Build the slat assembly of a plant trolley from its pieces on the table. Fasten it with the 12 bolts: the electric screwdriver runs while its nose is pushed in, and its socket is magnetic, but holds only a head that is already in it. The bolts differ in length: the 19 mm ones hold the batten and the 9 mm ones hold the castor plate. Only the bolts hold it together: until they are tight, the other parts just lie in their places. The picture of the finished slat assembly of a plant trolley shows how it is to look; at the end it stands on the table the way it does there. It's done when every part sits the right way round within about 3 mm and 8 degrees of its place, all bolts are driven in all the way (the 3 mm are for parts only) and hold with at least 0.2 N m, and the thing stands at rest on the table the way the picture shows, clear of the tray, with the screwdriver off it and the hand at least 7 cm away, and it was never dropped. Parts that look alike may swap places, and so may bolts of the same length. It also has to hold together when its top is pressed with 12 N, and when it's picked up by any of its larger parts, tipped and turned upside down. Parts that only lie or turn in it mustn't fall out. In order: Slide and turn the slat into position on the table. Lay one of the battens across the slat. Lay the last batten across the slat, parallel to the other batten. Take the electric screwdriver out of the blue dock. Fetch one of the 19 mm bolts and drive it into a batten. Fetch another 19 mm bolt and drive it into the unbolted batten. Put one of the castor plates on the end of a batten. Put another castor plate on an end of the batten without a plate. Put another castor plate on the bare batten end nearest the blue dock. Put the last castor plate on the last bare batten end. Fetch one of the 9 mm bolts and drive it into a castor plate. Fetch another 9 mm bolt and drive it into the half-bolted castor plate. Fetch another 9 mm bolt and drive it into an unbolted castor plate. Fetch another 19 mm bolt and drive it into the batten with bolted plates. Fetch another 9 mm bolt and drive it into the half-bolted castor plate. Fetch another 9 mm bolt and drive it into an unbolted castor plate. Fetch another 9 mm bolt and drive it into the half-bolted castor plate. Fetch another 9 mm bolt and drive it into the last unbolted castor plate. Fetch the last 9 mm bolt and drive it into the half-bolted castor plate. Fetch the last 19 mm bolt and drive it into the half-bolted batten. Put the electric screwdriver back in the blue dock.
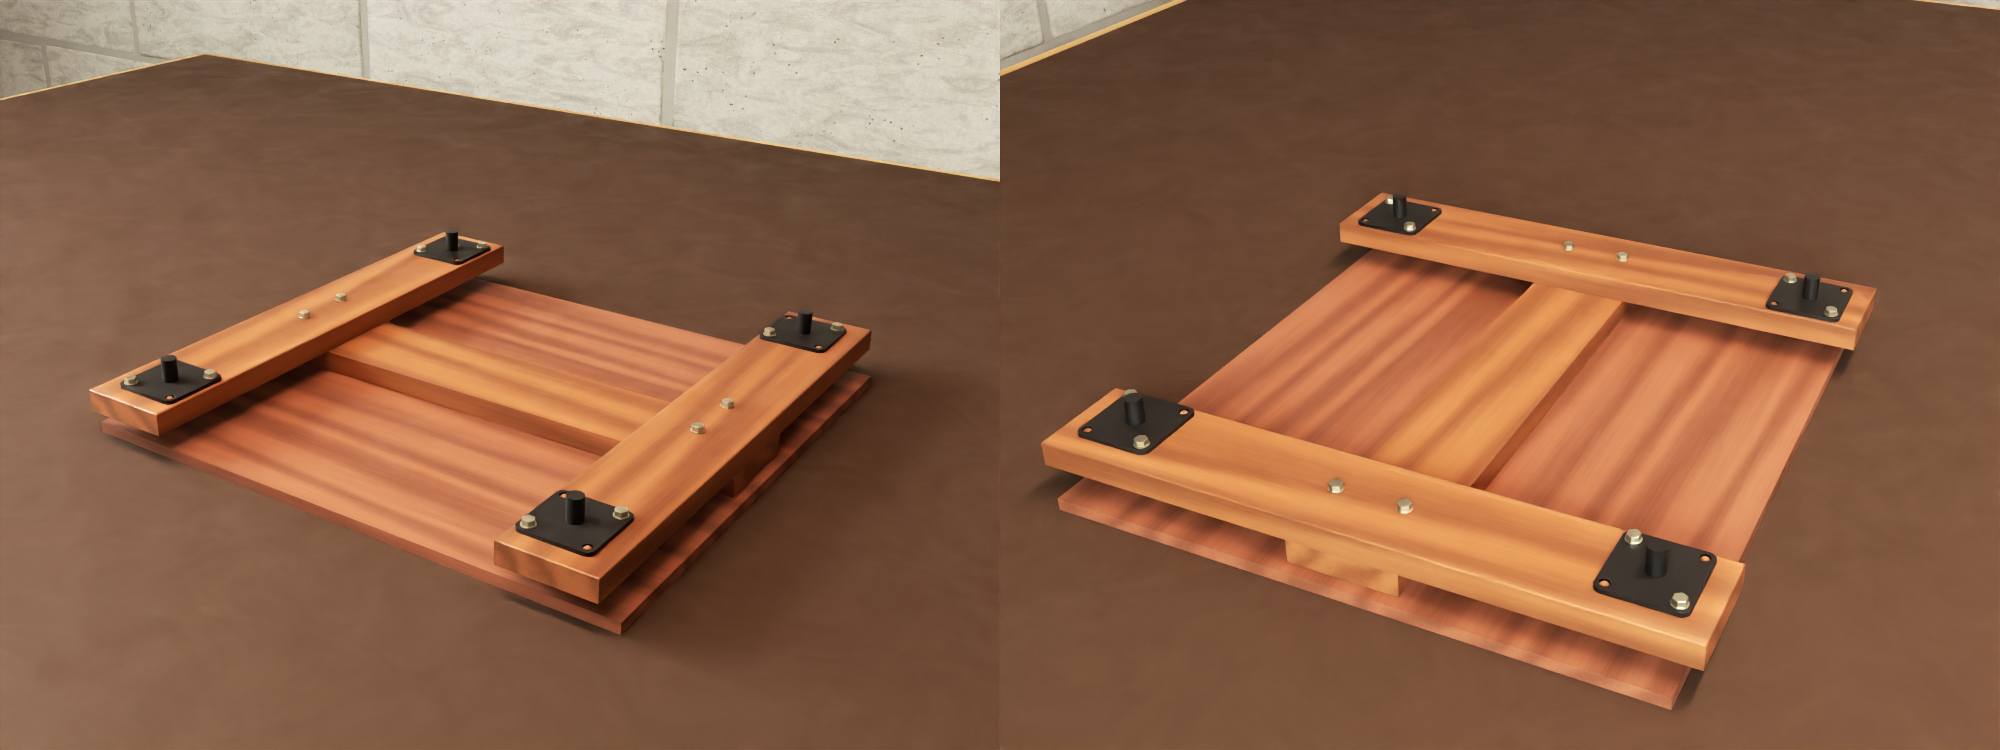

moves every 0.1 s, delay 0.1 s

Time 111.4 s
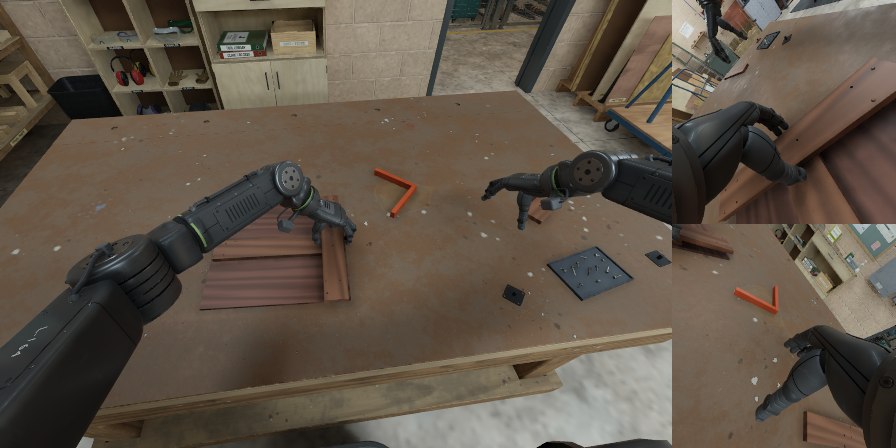C549 R593623365499600500455500589081t513490603i518589604m503590605r489590602l476588586e620556275 L500641360500600500400500495055t513495605i520426606m505428605r491466556l482467550e436585300

Lt500496500i500504500m500505500
Lt500496500i500504500m500501500
Li500504500
Lt500501500i500504500m500499500
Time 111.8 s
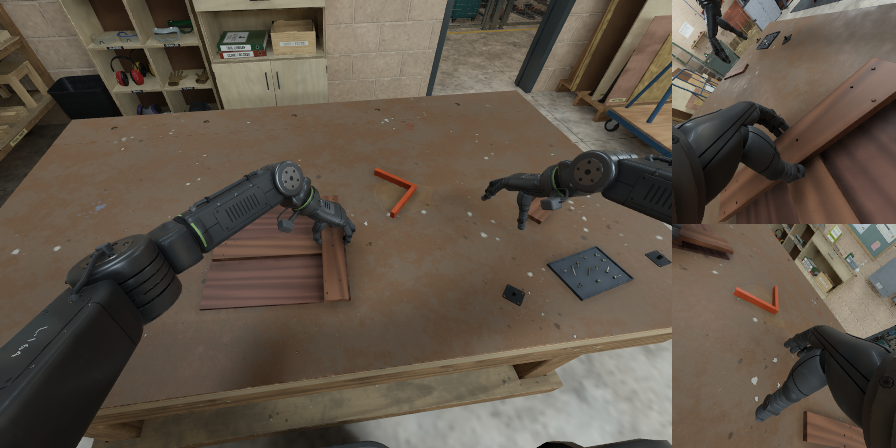C549 R593623365499600500455500589081t513490603i518589604m503590605r489590602l476588586e620556275 L500641360500600500400500495048t513492605i520431606m505432605r491466556l482467550e436585300

Lt500500499i500500499m500501500
Lt500488499i500505499m500507499r500500499l500500499
Lt501475496i499512498m500512497r500500497l500500498
Lt502468493i499516498m500516496l501500498
Ll501500498
Lt503468491i498517497m499517495r500500498l501500498
Lr500500498
